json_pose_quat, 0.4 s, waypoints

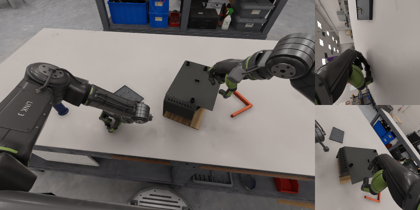R 451 -152 241, 3 1 -100, 87 49 3, 15, tips 17 26 106, 17 67 108, 6 44 74, -10 40 66, -21 39 59. L 391 278 4, -47 60 -65, -78 -62 -1, 4, tips 18 -32 106, 19 -59 108, 7 -43 68, -10 -40 60, -21 -40 55. Base. Head 6 53. Camera 97 7 599, 60 6 -80, 11 -99 0
{"right": {"position": [0.451, -0.152, 0.241], "rotation": [0.011, 0.504, 0.864, 0.013], "gripper": 0.015, "thumb": [0.017, 0.026, 0.106], "index": [0.017, 0.067, 0.108], "middle": [0.006, 0.044, 0.074], "ring": [-0.010, 0.040, 0.066], "little": [-0.021, 0.039, 0.059]}, "left": {"position": [0.391, 0.278, 0.004], "rotation": [0.187, -0.819, 0.391, 0.376], "gripper": 0.004, "thumb": [0.018, -0.032, 0.106], "index": [0.019, -0.059, 0.108], "middle": [0.007, -0.043, 0.068], "ring": [-0.010, -0.040, 0.060], "little": [-0.021, -0.040, 0.055]}, "base": [0.000, 0.000, 0.000], "head": [0.107, 0.922]}

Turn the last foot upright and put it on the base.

{"right": {"rotation": [0.011, 0.504, 0.864, 0.014], "index": [0.018, 0.068, 0.108]}, "left": {"position": [0.392, 0.277, 0.008], "rotation": [0.139, -0.862, 0.409, 0.266], "gripper": 0.000, "thumb": [0.018, -0.035, 0.105], "index": [0.019, -0.054, 0.106], "middle": [0.007, -0.043, 0.064], "ring": [-0.010, -0.042, 0.057], "little": [-0.022, -0.042, 0.051]}}
